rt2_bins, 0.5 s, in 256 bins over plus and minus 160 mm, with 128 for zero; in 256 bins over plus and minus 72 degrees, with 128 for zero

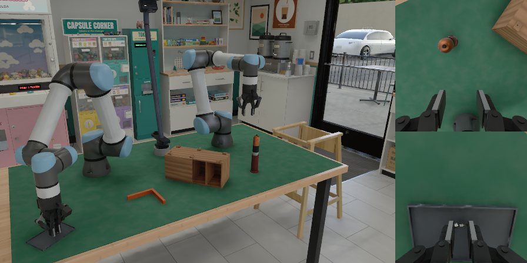R 555 -692 39, 0 0 -100, 54 -84 0, 16. L 431 319 331, 0 -1 -100, -34 -94 0, 40. Camera 1676 -737 758, -81 48 -32, 51 86 0

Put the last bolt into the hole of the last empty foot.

0 115 120 129 128 128 94 223 128 128 128 128 128 128 135
